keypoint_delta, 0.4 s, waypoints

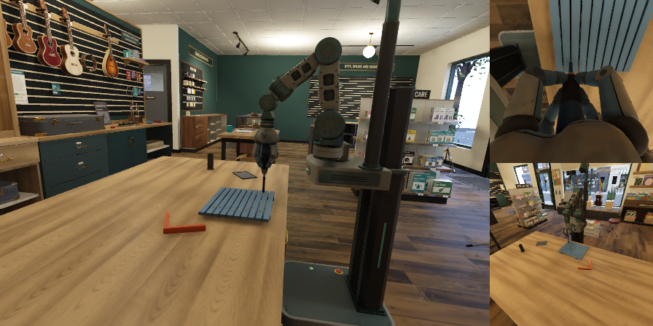R 96 239 1107, -1 100 0, -57 -1 82, 24, tips 0 -23 155, 21 0 155, 0 20 155, -22 0 156. Base. Camera 398, 1 21 98, 100 -4 0

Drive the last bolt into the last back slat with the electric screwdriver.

R501506500491500511508501487t501513494i472502482m504475485r526502485 B500500500
